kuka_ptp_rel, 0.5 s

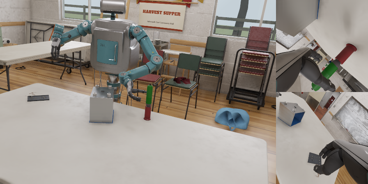R joints 35 56 -18 131 57 -87 26, 433 -261 1048, 0 1 -100, 94 35 1, 36, tips 15 21 125, 21 72 125, 4 73 125. L joints 35 48 -60 92 -25 -89 13, 490 496 909, -3 99 -14, -98 0 19, 92, tips 15 7 124, 21 -101 125, 4 -100 125. Torso joints 350. Base. Camera 1881 1075 1459, -86 -38 -33, -42 90 7

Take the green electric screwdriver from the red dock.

R: GRIP(36.4)
L: PTP_REL {A1 -0.61, A2 3.80, A3 1.65, A4 -3.13, A5 1.54, A6 6.47, A7 1.59}
L: GRIP(82.0)
L: SET_thumb({thumb_x 1.0, thumb_y -5.0, thumb_z 0.0})
L: SET_index({index_x 0.0, index_y 5.0, index_z 0.0})
L: SET_middle({middle_x 0.0, middle_y 5.0, middle_z 0.0})
